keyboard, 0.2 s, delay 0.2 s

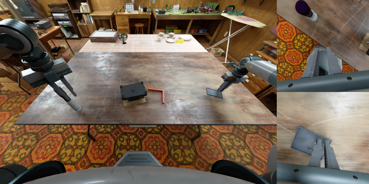R 676 574 501, 0 100 3, 100 0 -9, 9. L -331 355 275, 0 100 0, 71 0 70, 22. Base. Head 0 50. Camera 1364, 0 77 64, 100 0 0

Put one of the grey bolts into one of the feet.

-
